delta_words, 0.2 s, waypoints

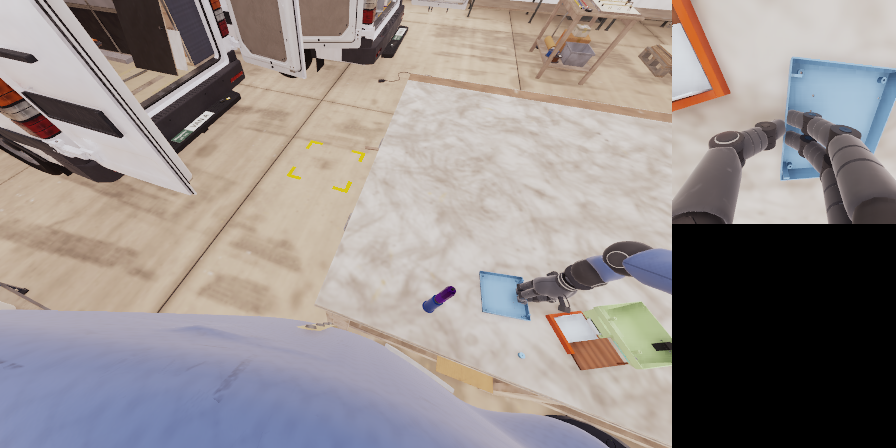R 731 882 236, 3 100 0, -97 2 25, 0, tips 0 -8 176, 15 10 177, -15 10 177. Base. Head 21 57. Camera 931, -1 84 55, 100 1 0

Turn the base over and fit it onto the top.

R left 5 up 35 away 5 tipnear 1 ccw 10 tipright 8t500527484i500478489m500479490 B500500500
